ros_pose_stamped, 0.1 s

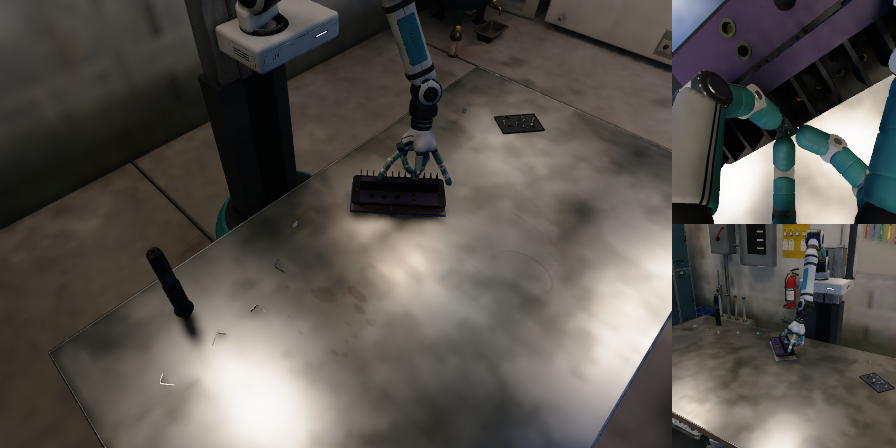R 614 71 56, 19 -26 -95, -61 72 -32, 17, tips 0 -16 132, 102 -38 136, 10 14 133, -10 13 133, -97 -32 142. Base. Camera 1128 -772 973, -46 46 -76, 71 70 -1
pose: {position: {x: 0.6138, y: 0.0713, z: 0.0562}, orientation: {x: -0.337, y: 0.927, z: -0.156, w: 0.047}}
gripper: {position: 0.0173}
thumb: {thumb_x: 0.0000, thumb_y: -0.0160, thumb_z: 0.1323}
index: {index_x: 0.1016, index_y: -0.0379, index_z: 0.1362}
middle: {middle_x: 0.0103, middle_y: 0.0139, middle_z: 0.1325}
ring: {ring_x: -0.0096, ring_y: 0.0135, ring_z: 0.1325}
little: {little_x: -0.0967, little_y: -0.0316, little_z: 0.1419}
base: {forward: 0.0000, left: 0.0000, turn_left: 0.000}

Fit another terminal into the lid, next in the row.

pose: {position: {x: 0.6125, y: 0.0728, z: 0.0531}, orientation: {x: -0.308, y: 0.938, z: -0.150, w: 0.047}}
gripper: {position: 0.0024}
thumb: {thumb_x: 0.0000, thumb_y: -0.0130, thumb_z: 0.1301}
index: {index_x: 0.0976, index_y: -0.0319, index_z: 0.1402}
middle: {middle_x: 0.0077, middle_y: 0.0107, middle_z: 0.1299}
ring: {ring_x: -0.0070, ring_y: 0.0109, ring_z: 0.1302}
little: {little_x: -0.0962, little_y: -0.0313, little_z: 0.1423}
base: {forward: 0.0001, left: -0.0001, turn_left: 0.000}
